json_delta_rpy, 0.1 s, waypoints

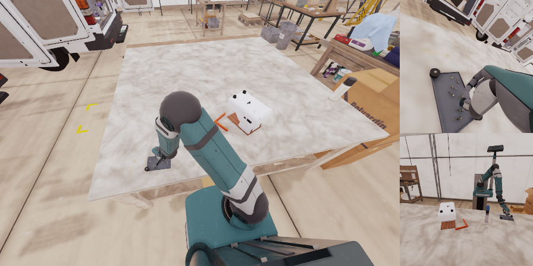R 411 345 40, -5 7 -100, 81 58 0, 0, tips 18 42 106, 19 52 107, 6 45 63. Base. Camera 13 161 801, 59 -10 -80, -17 -99 0

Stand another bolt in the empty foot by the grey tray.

{"arm": {"position": {"x": -5.4, "y": 11.0, "z": -18.6}, "rotation": {"roll": 1.4, "pitch": -3.8, "yaw": 3.2}, "thumb": {"thumb_x": 0.0, "thumb_y": -7.2, "thumb_z": 0.9}, "index": {"index_x": -1.0, "index_y": 6.5, "index_z": 1.0}, "middle": {"middle_x": 0.0, "middle_y": -1.0, "middle_z": 8.7}}, "base": {"forward": 0.1, "left": 0.0, "turn_left": -0.1}}
